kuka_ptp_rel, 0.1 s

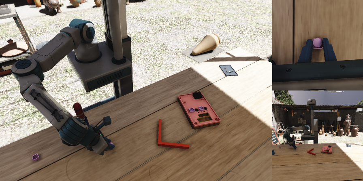R joints -30 92 83 78 -64 78 -81, 192 558 31, -45 -4 -89, -8 100 0, 22. Torso joints 501. Base. Camera 272 927 688, -37 -62 -69, -85 53 -2

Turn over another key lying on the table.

PTP_REL {A1 -1.23, A2 -1.80, A3 -1.66, A4 3.08, A5 -5.42, A6 -0.63, A7 5.17}
GRIP(16.0)
SET_torso({t1 5.4})
